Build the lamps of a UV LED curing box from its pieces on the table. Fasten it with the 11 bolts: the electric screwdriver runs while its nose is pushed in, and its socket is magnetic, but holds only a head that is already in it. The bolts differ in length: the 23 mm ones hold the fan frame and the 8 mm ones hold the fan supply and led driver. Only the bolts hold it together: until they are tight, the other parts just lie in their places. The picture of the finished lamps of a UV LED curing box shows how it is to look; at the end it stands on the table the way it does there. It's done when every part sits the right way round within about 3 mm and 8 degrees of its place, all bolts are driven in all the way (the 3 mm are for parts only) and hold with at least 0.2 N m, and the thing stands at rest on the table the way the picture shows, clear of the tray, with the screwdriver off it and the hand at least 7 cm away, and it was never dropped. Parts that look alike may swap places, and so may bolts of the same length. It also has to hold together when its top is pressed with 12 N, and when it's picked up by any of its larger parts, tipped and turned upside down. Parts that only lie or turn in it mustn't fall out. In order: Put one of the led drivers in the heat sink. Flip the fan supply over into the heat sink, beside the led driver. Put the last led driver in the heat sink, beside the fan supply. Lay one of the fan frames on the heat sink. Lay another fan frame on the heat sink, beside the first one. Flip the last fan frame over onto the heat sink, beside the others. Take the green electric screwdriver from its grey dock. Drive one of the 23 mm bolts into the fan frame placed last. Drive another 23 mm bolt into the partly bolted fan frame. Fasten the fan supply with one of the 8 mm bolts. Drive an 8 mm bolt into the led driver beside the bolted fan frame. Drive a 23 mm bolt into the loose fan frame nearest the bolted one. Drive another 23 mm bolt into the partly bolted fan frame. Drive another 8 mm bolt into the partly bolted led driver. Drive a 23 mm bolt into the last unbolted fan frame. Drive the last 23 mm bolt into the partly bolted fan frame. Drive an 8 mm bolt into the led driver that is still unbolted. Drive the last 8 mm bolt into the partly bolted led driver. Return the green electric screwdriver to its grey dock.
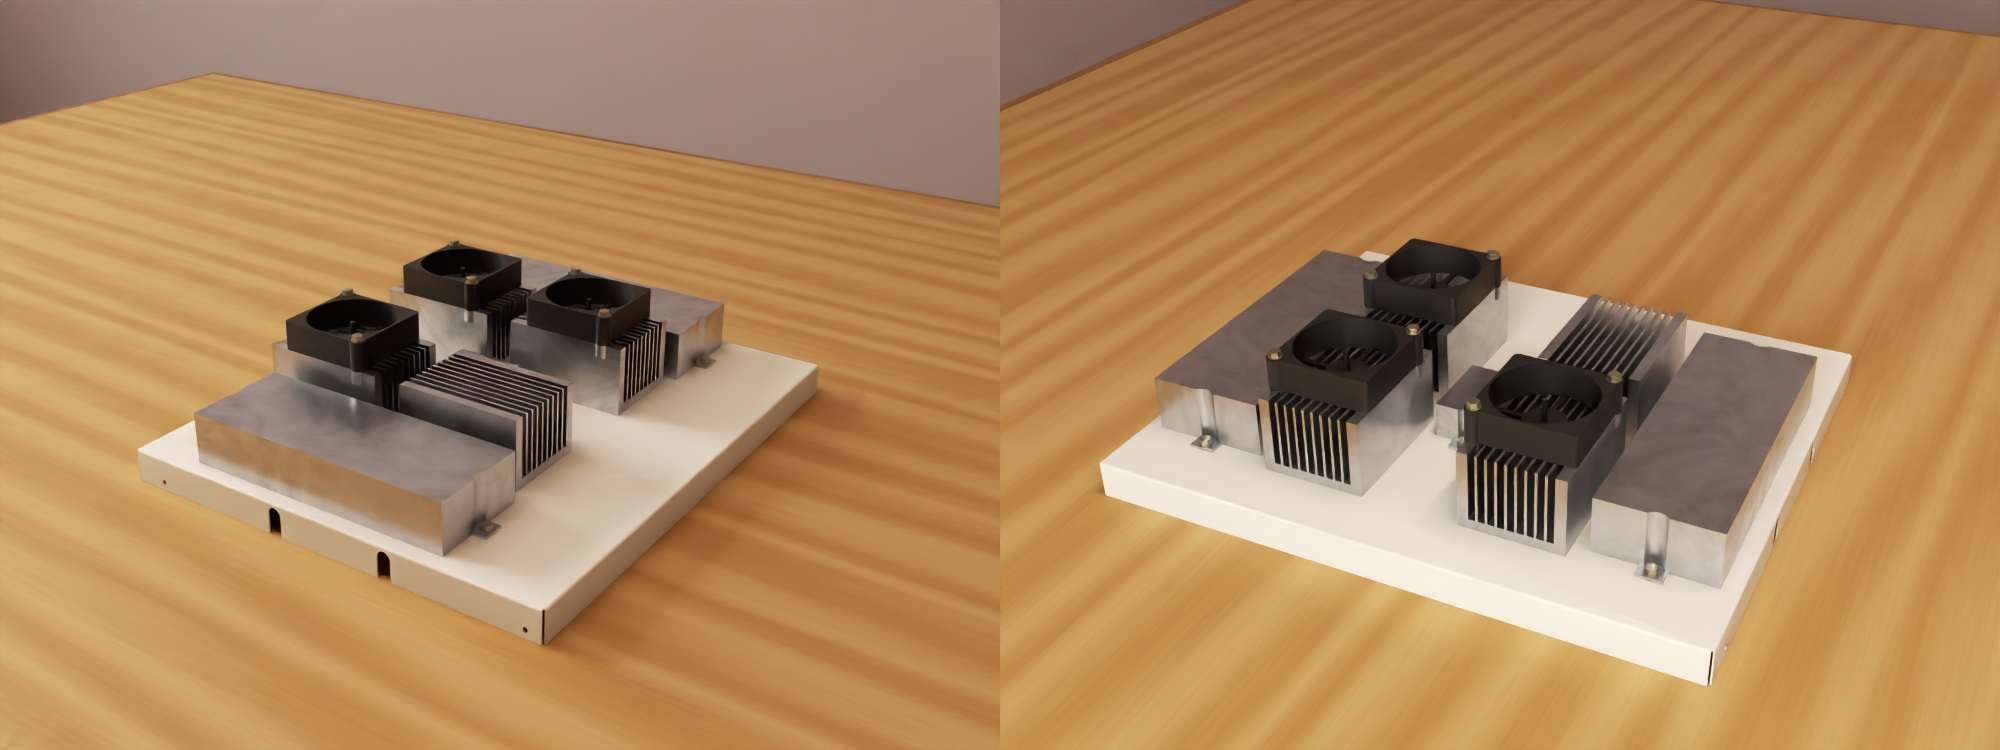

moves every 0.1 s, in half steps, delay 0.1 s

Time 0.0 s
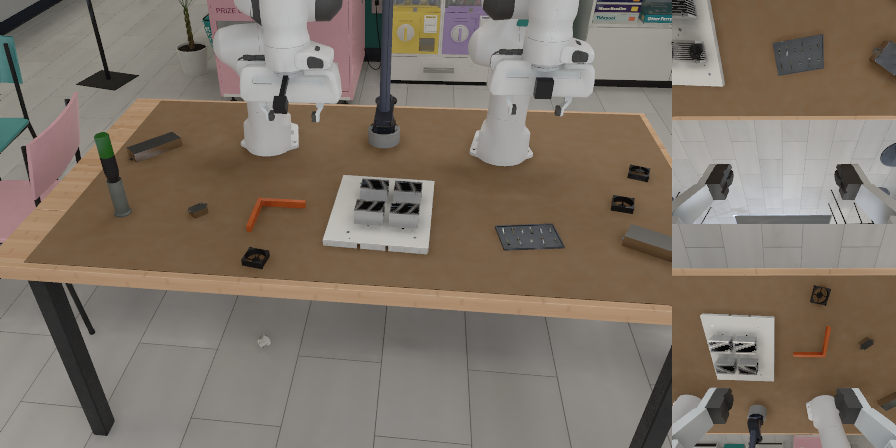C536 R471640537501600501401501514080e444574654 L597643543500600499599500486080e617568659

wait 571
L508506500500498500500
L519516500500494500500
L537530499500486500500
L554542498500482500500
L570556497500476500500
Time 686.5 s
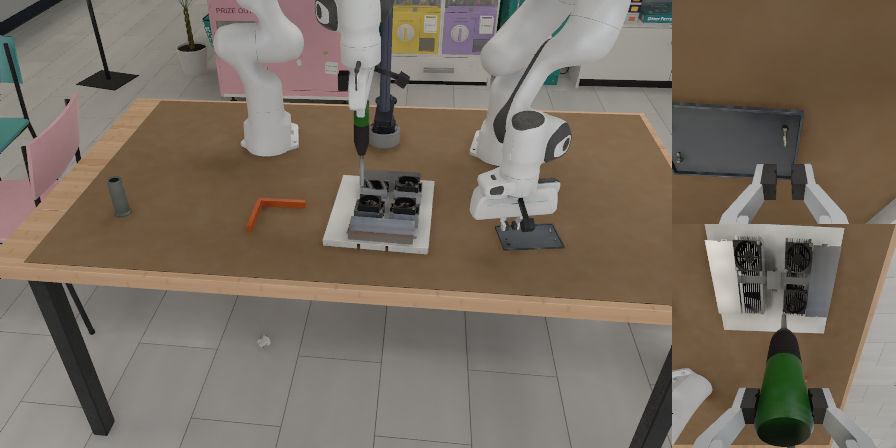C536 R509656580502600500486501401037e450569680 L596723551500600500400500492011e643588613

L500508500
L500508500
hold
hold
hold
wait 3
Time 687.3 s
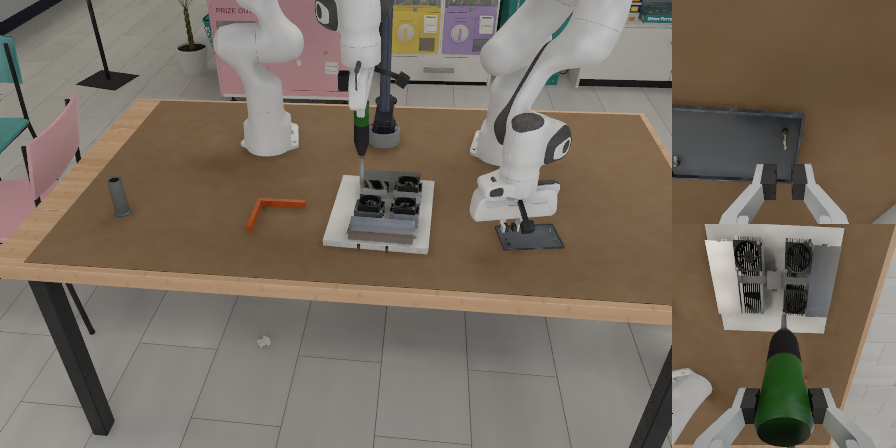C536 R509656580502600500486501401037e450569680 L596724551500600500400500492011e643589612

hold
hold
hold
hold
hold
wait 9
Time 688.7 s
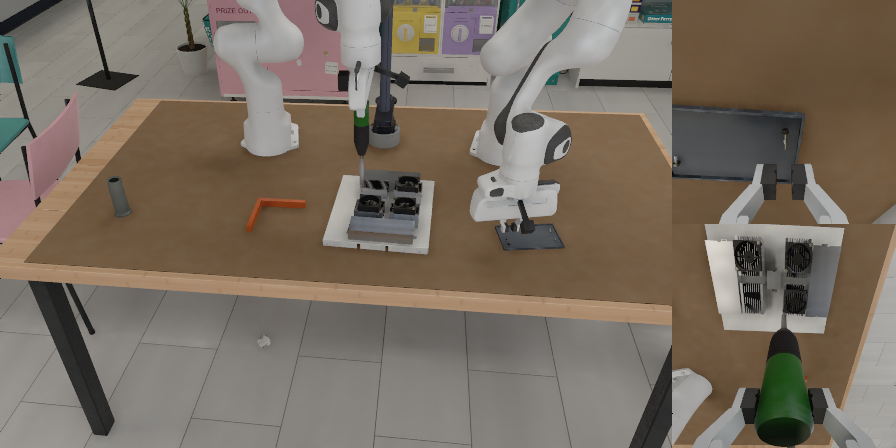C536 R509656580502600500486501401037e450569680 L597724551500600500400500492011e643589612

hold
hold
hold
hold
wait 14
R499500498
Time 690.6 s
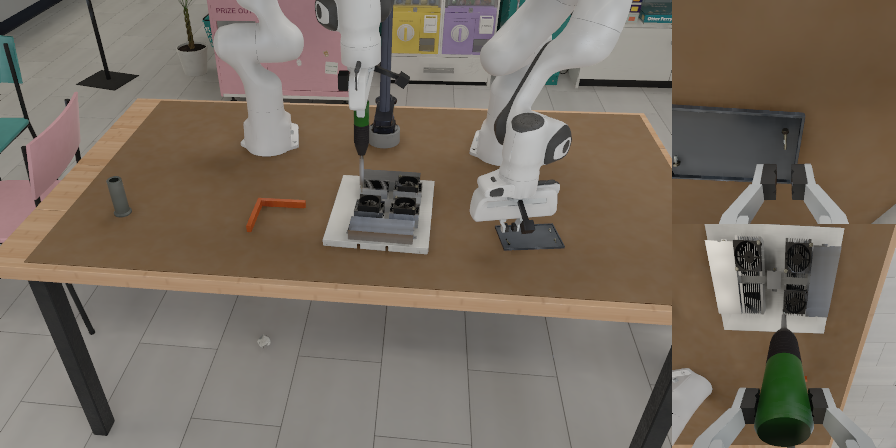C536 R509656580502600500486501401037e450569680 L597724551500600500400500492011e643589612

R497504499
R497506499
hold
hold
hold
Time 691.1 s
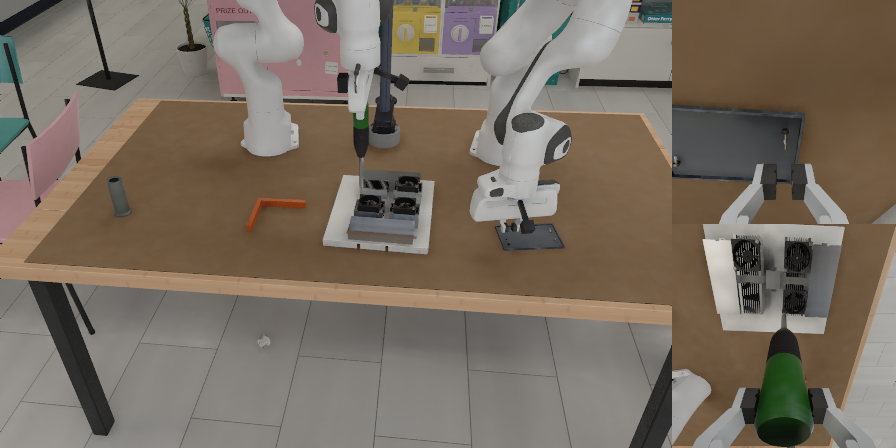C536 R508657580502600500485501401037e450569679 L597724551500600500400500492011e643589612

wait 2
R500498500
R500500500
R500504500
R500506500
R500504500
R500504500
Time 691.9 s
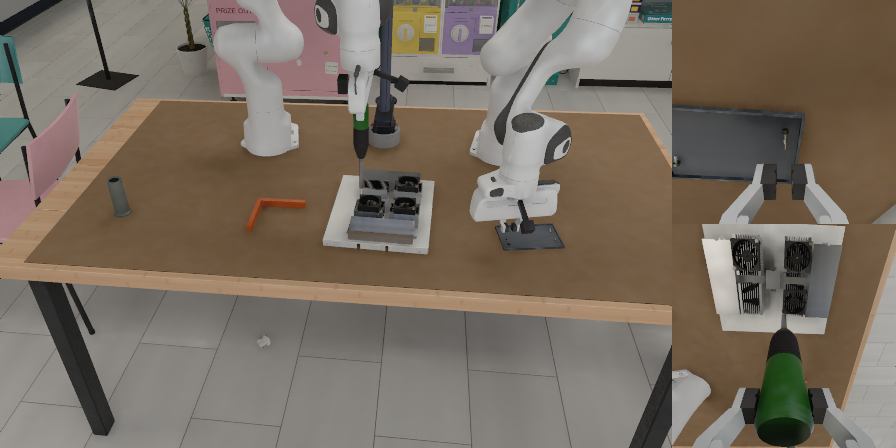C536 R508658580502600500485501401037e450569679 L597724551500600500400500492011e643589612

R500504500
R500504500
R500502500
hold
hold
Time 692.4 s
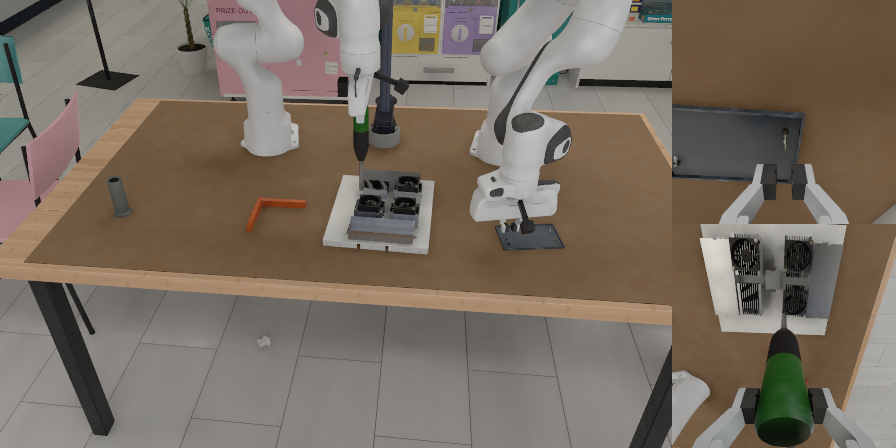C536 R508660580502600500485501401037e450570678 L597724551500600500400500492011e643589612

hold
hold
hold
hold
hold
hold
hold
R500498500
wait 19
L499502498499500503500
R500500500 L499506496499500504500
R501502502 L500510494499500509500
R501504502 L500518492498502515500
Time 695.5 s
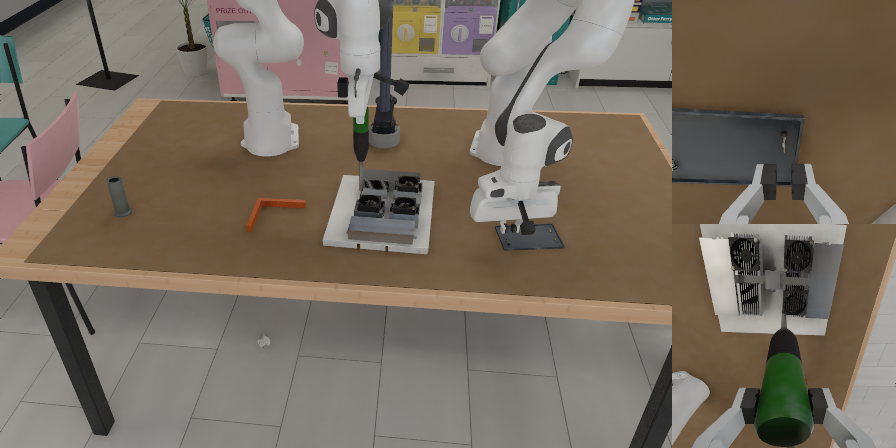C536 R508660580502600500485501401037e450570678 L596725550498600500400498492011e644590612

R501504502 L501524491499500517500
R500504500 L500526492498500515500
R500502500 L500520494499500509500
L501516497499500504500
L499510498
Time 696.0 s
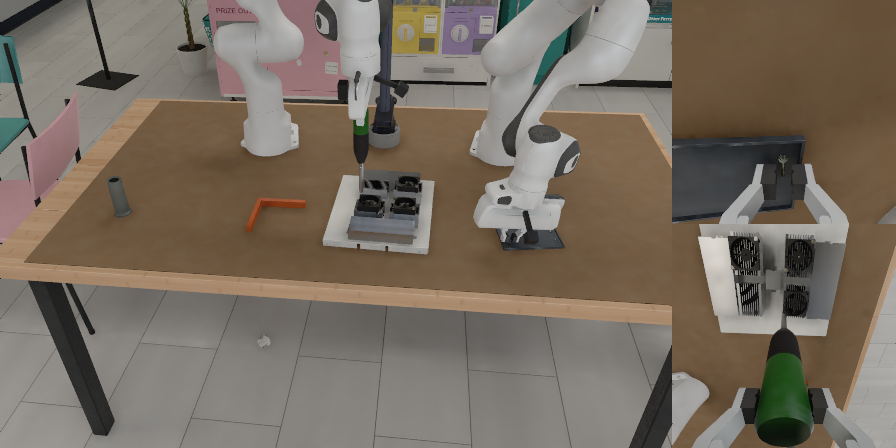C536 R508662580501600500485501401037e450570678 L597731548486599499401486492011e651596608

R500500500
hold
L500500500
L503502501
hold
R499500498 L504500501
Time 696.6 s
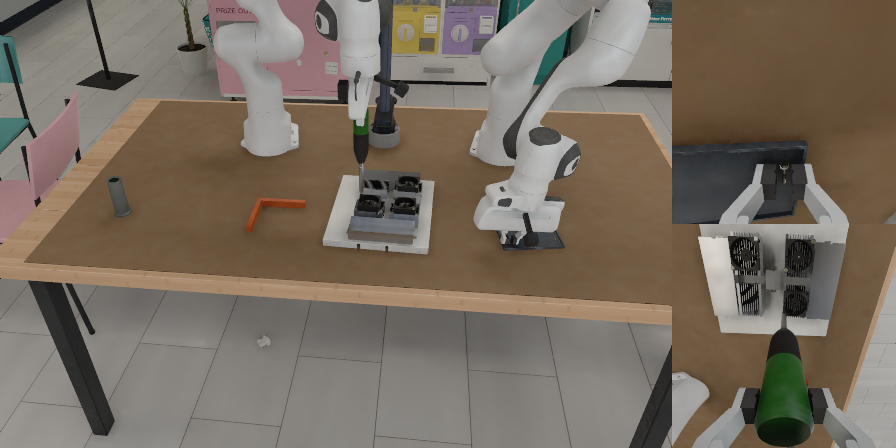C536 R508662581501600500485501401037e450570678 L597732548486599498401486492011e651597607

L504500501
R500502500 L506500500
hold
hold
L500498500501500497500
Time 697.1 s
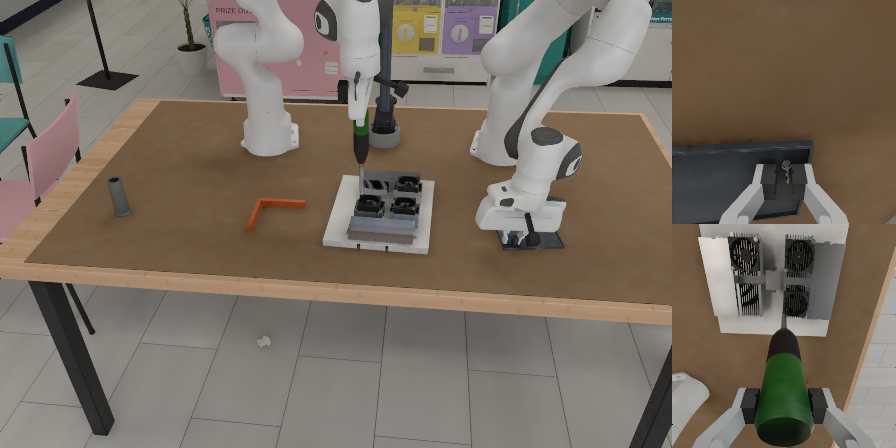C536 R508662580502600500485501401037e450570678 L598732548486599498401486492011e651597608

L500500500501500496500
L500500500501500491500
L502502499500500487500
L500500500500500485500
L498500501502500487500
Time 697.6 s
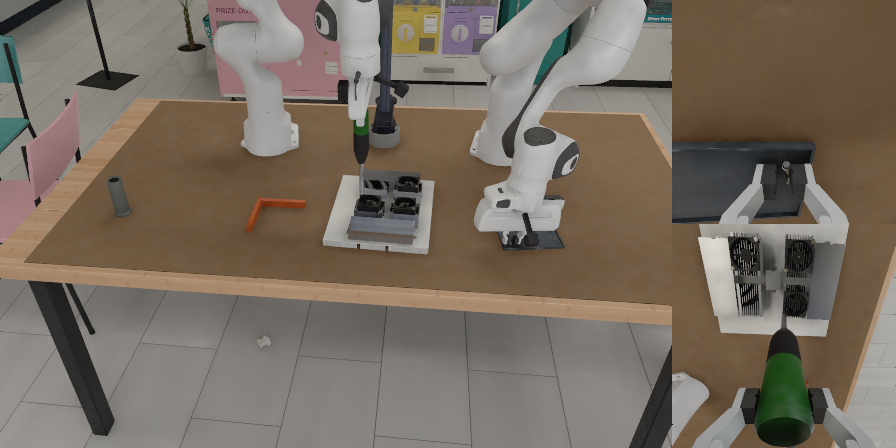C536 R508662580502600500485501401037e450570678 L598732548493600499401493492011e648596607

L500500500501500489500
L500500500500500494500
L500500500
hold
hold
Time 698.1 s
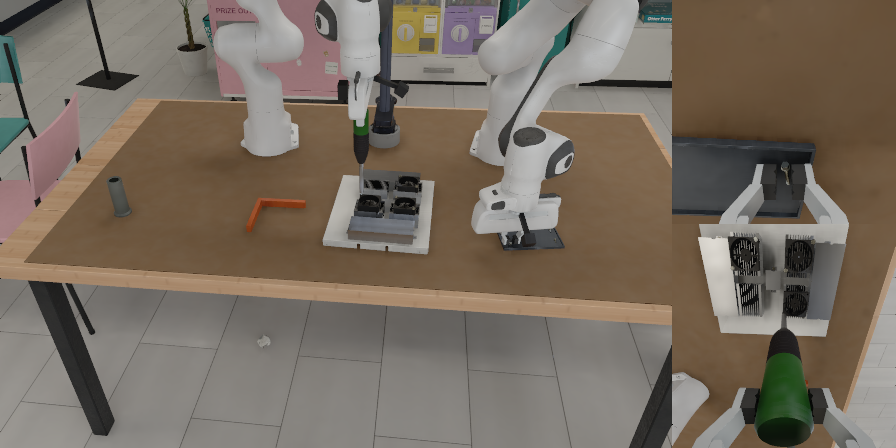C536 R508662580502600500485501401037e450570678 L598732548500600500400499492011e644595606

L500500500500500500496
hold
hold
L500500500500500500504
L500500500500500500506
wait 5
L501498502
L503498503
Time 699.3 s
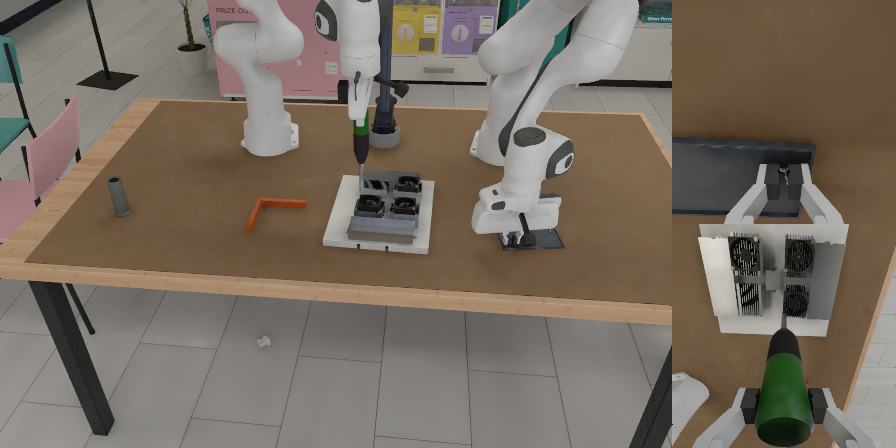C536 R508662580502600500485501401037e450570678 L598732548500600500400499492006e644595606

L505498503
L504502501
L504502499500500500514
L502502499500500500504
L500500500
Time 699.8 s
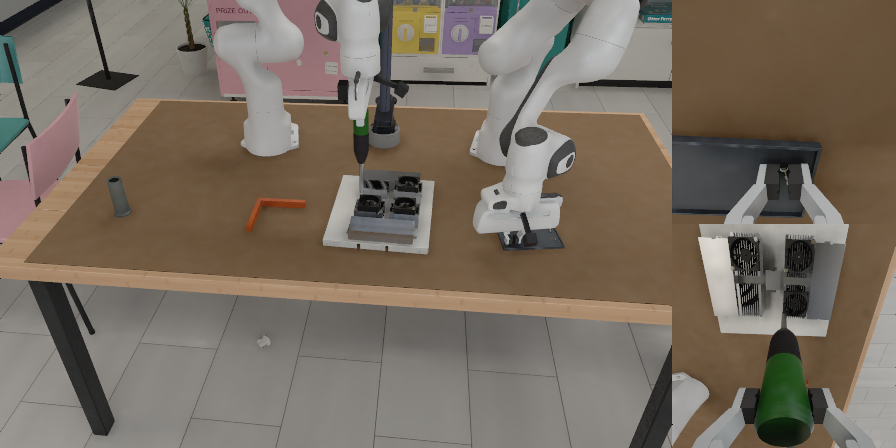C536 R508662580502600500485501401037e450570678 L599732549499600500400499492006e644594606

hold
hold
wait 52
R499502498 L499500503500498500500
L499500504500494500500
R500504500 L498498507500488500500
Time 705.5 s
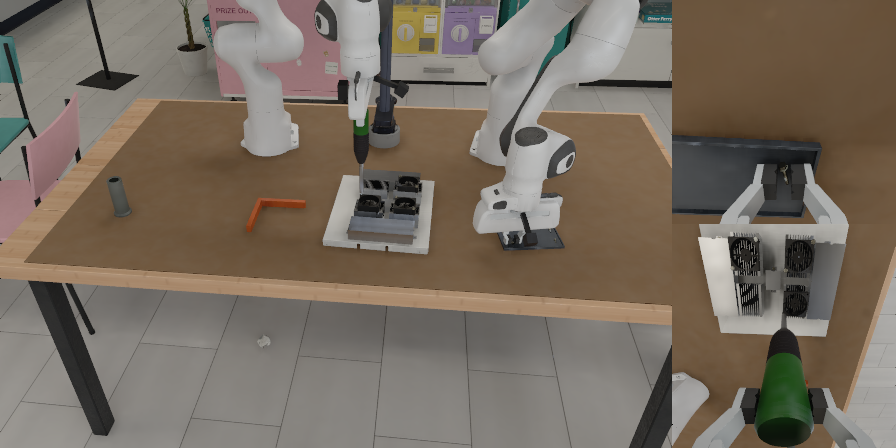C536 R508662580502600501486501401037e450570678 L599732549499600500400499491010e644594606

R500506500 L499498509500482500500
R501506502 L499498509500482500500
R498506501 L500500506500486500500
R498506501 L499502504500492500500
L499504503
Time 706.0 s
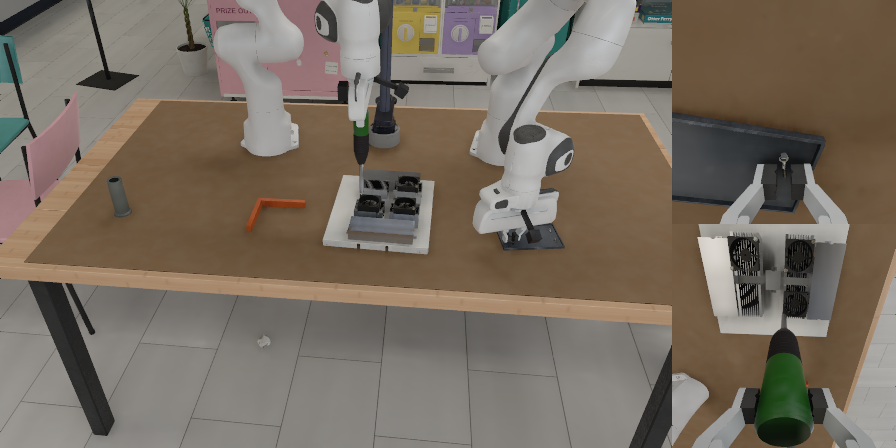C536 R508662580502600501486501401037e450570677 L598731551499600499402499478010e643593607

R500506500 L501504502
L500504500
R498506501
R498506501
hold
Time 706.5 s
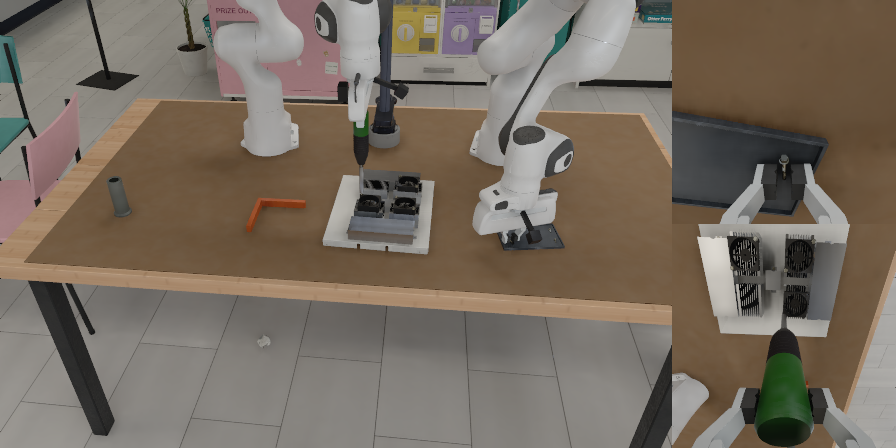C536 R508663580502600501486501401037e450570677 L598732551499600500403499477010e643593607

hold
hold
hold
R501506502
hold
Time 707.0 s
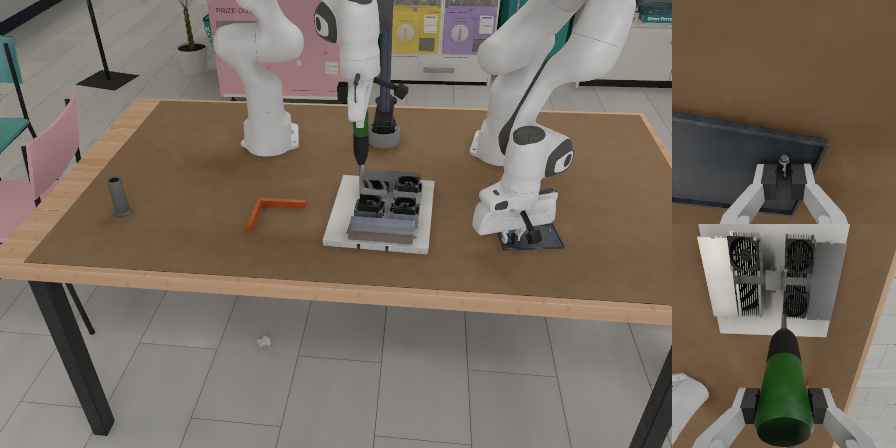C536 R508663580502600501486501401037e450570677 L598732551499600500403499477010e643593607

hold
hold
hold
hold
hold
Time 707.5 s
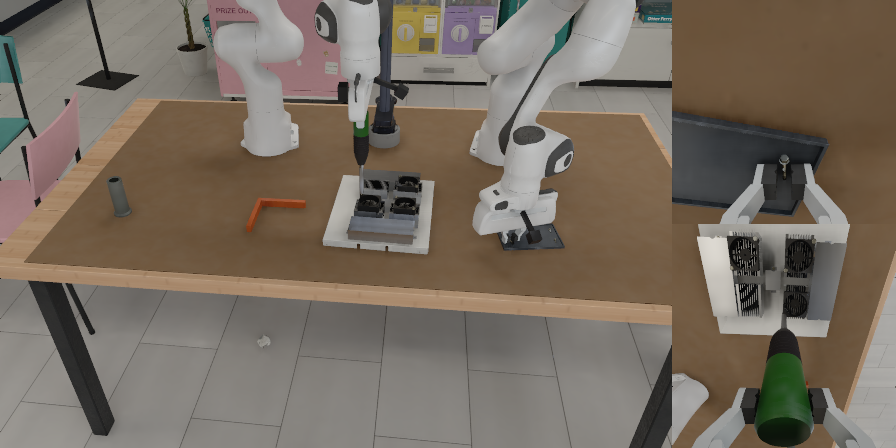C536 R508663580502600501486501401037e450570677 L598732551499600500403499477010e643593607

hold
hold
hold
hold
hold
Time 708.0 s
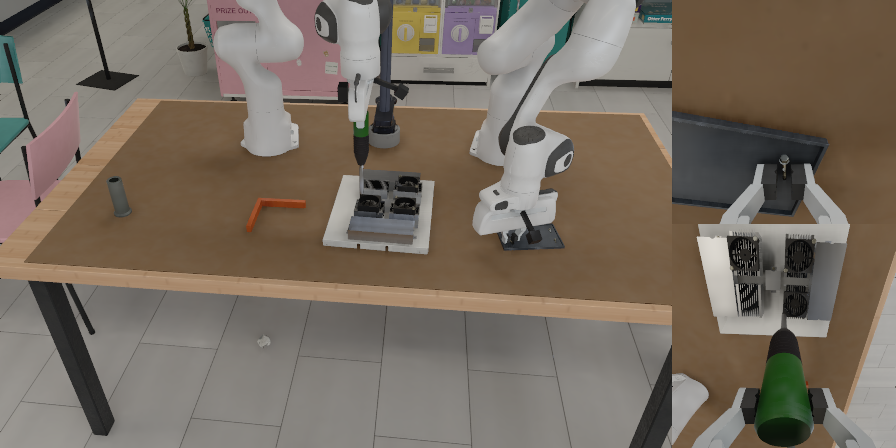C536 R508663580502600500486501401037e450570677 L598732551499600500403499477010e643593607

hold
hold
hold
hold
hold
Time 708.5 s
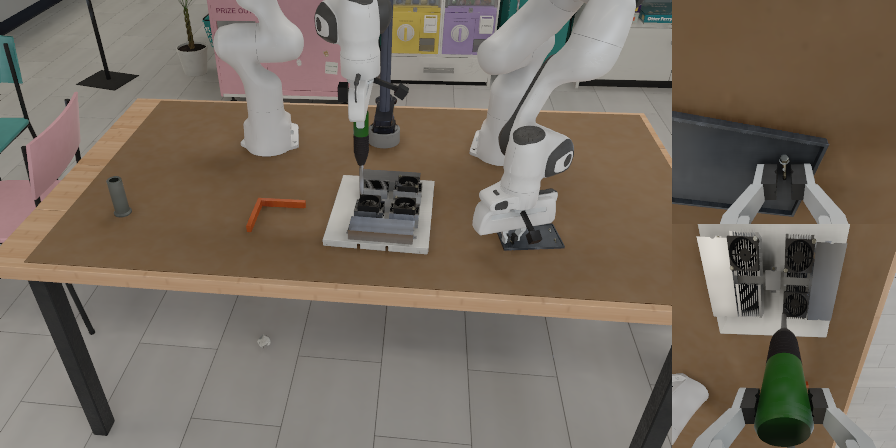C536 R508663580502600500486501401037e450570677 L598732551499600500403499477010e643593607

hold
hold
hold
L501500502500498500497
L501500502500498500507
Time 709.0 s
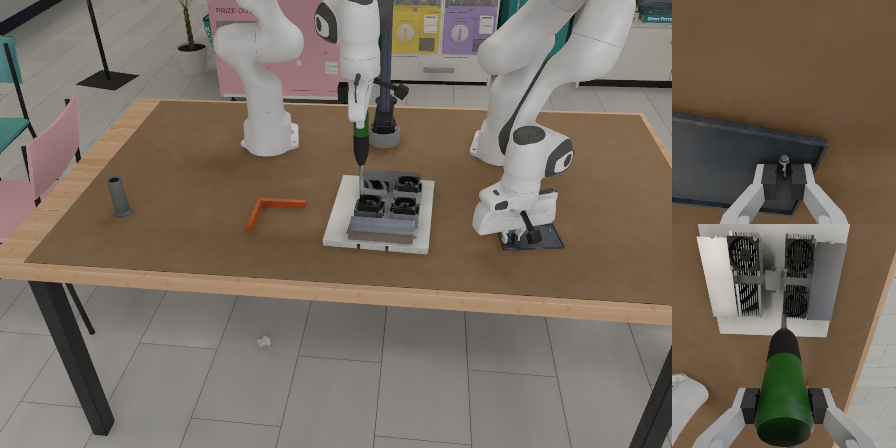C536 R508663580502600500485501401037e450570677 L598732551499600500403499477010e643593607

L500500500
L500500500500500500497
L500500500500500500497
hold
hold
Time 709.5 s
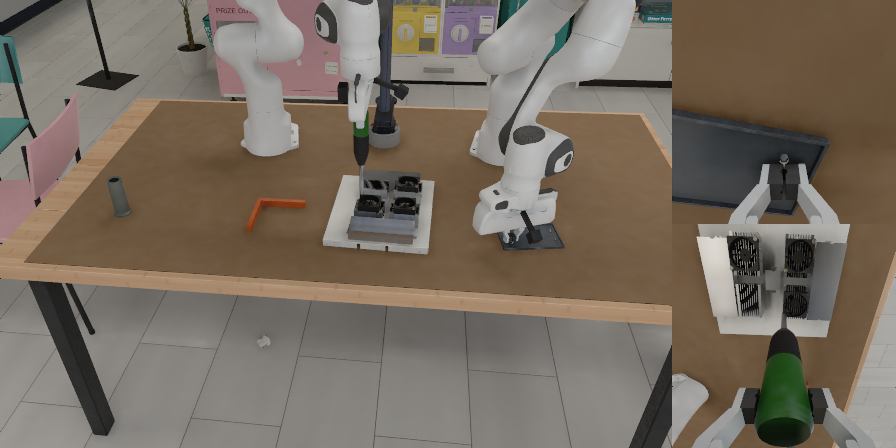C536 R508663580502600500485501401037e450570677 L598732551499600499403499476002e642593607

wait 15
L500498500
R500502500 L500494500
R500498500 L500482500
R498494501 L499464498
R498490501 L499454498501496502500
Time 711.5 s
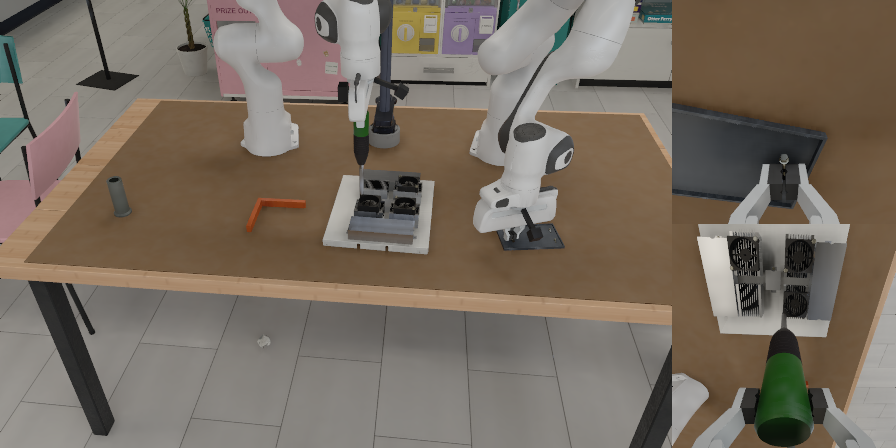C536 R508663580502600501485501401037e450570677 L598730551499600499403499476002e642592608

R500486500 L498456501503488503500
R500482500 L496468501504480507500
R499486498 L496478499503472510500
L498490501504466511500
L496494501506466513500
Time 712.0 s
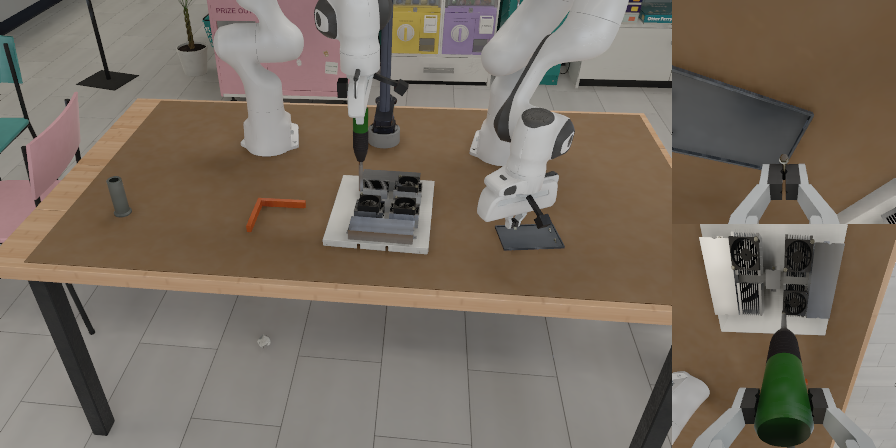C536 R508660580501600500486501401037e450570678 L598721551494600501409495460002e642586615

L496496501506464513500
L496496499506464513500
L496496501508466512500
L496498501508466512500
L495498504508466512500
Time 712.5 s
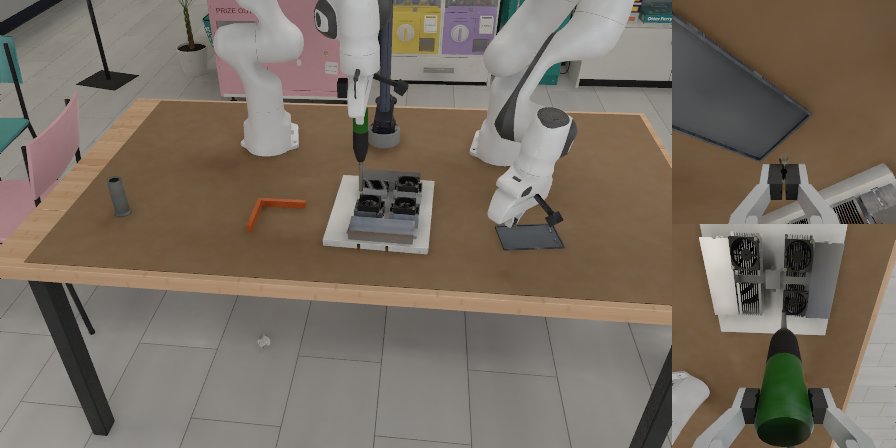C536 R508661580502600500485501401037e450570678 L597720551482598503427489432002e646587617

L497498503510466512500
L496496501510466512500
L494496502512466511500
L495496504512466511500
L497496503514466510500
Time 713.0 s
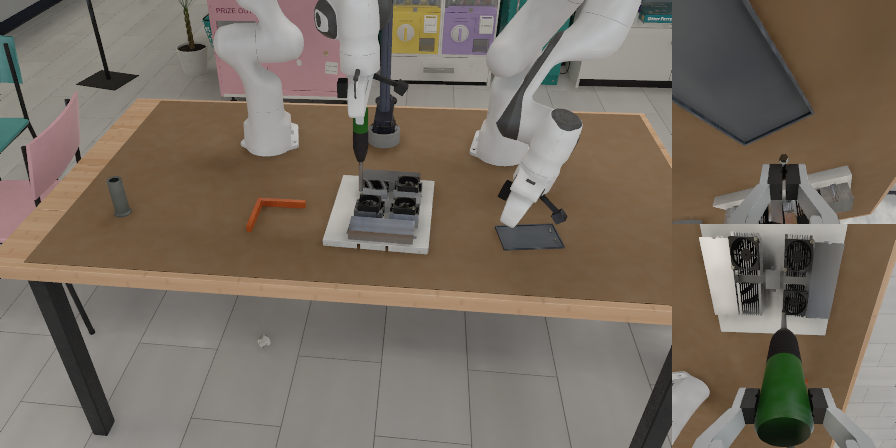C536 R508661580502600500485501401037e450570678 L595719552470595505454490412002e650588618

L499496503514466510500
L496496501514468512500
L497496503514468512500
L497496503516468512500
L495496506518468509500
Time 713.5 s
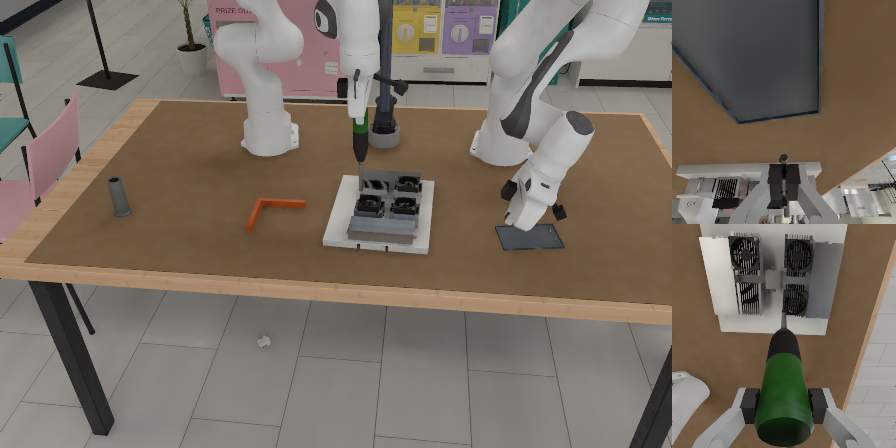C536 R508661580502600500485501401037e450570678 L595718553459591506484499401002e655590619

L497496505518468511500
L497496505518470511500
L497496505520470511500
R500496500 L495496504520470511500
L497496505520470511500
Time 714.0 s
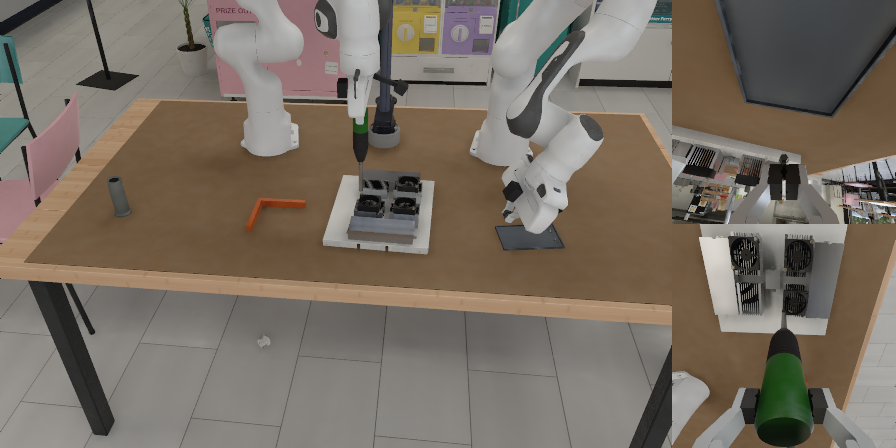C536 R508661580502600500485501401037e450570678 L594717554449586508512516402002e660592621

L497496505522470510500
L495494506522472510500
L495494506522472510500
L498496507524472509500
L495498506524474509500
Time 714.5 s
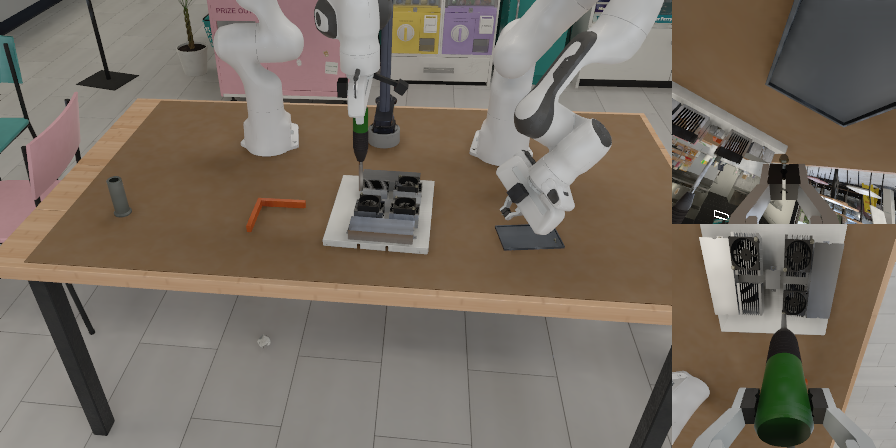C536 R508660580502600500485501401037e450570678 L593716555439579509536537414002e664594623

L495498506524474509500
L495496506526474509500
L497496505526474509500
R506496500500502500500 L497496505526474509500
R514494498500506500500 L497496505526476511500
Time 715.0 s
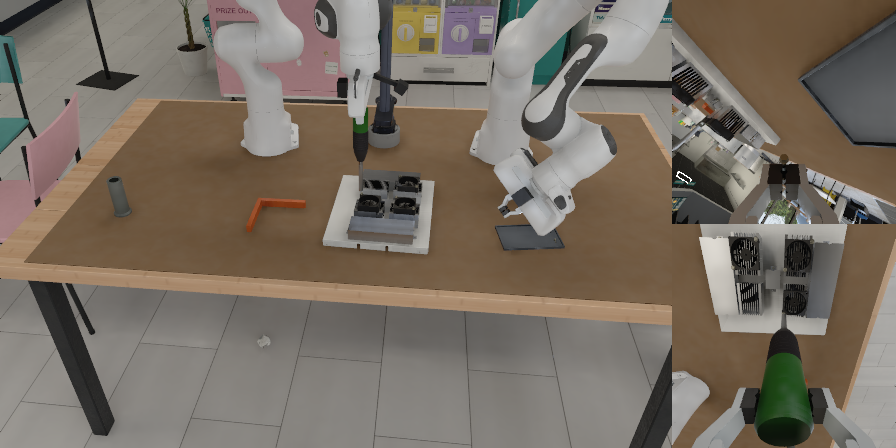C536 R508660580502600500485501401037e450570678 L592715557430571510550558436002e666596623

R530492495500512500500 L497496505528476510500
R550490493500520500500 L497496505530476508500
R570486489500528500500 L495496506530478508500
R581484483500532500500 L495496506528478510500
R584484480500536500500 L496496508530480509500
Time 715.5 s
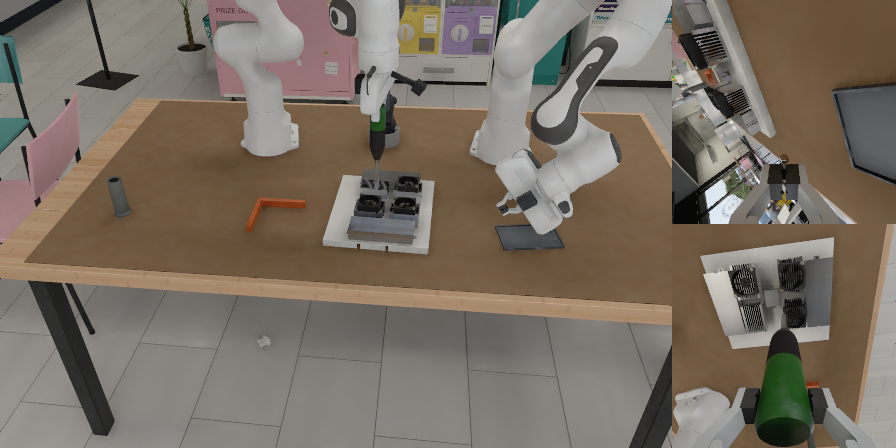C536 R520658578501600500468500405037e451570672 L591714558423562511556576466002e668598624

R585486482499536498500 L496496508530480509500
R585486484499536498500 L495496506530480509500
R587486483499536498500 L497498505532480509500
R585486482499538498500 L497496505531482507500
R585486482499538498500 L495494506532484509500
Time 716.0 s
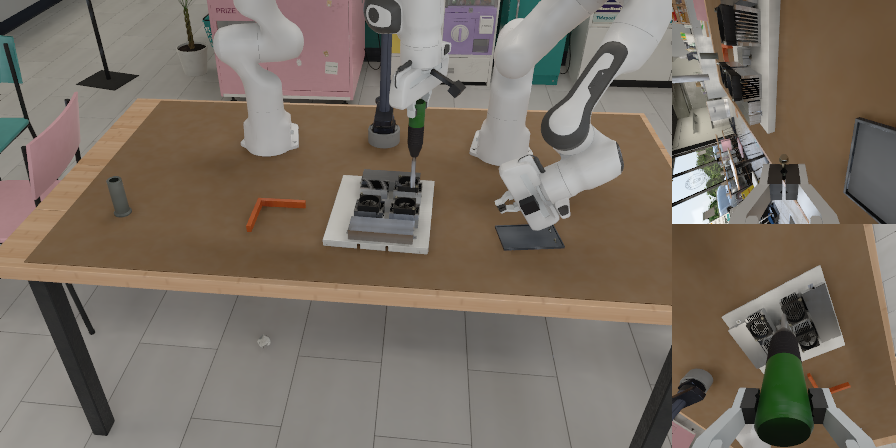C536 R542655573501600500438500422037e454576655 L590713560416552512553585501002e670599624

R586484482499536498500 L495494504532484509500
R589484483500536500500 L495496504534484508500
R586482482500536500500 L497496505534484508500
R585482482499536498500 L497496505534486508500
R580482480499534498500 L497496505534486508500e508510498
